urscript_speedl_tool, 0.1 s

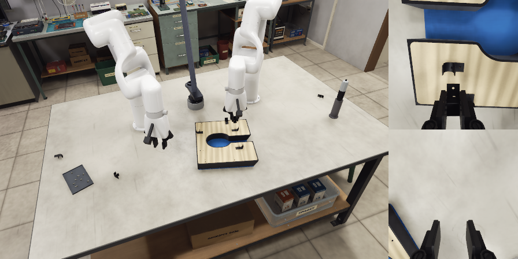R -195 780 856, -2 100 -6, -95 0 31, 34. L 158 813 1067, 0 100 0, -100 0 -8, 16. Camera 923, -4 64 77, 100 6 0

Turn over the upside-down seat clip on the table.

speedl(in_tool([0.089, 0.218, -0.001, 0.00, -0.02, 0.32]), a=5) # right
rq_move(158) # right
speedl(in_tool([-0.067, 0.215, 0.014, -0.03, 0.02, 0.06]), a=5) # left
rq_move(229) # left
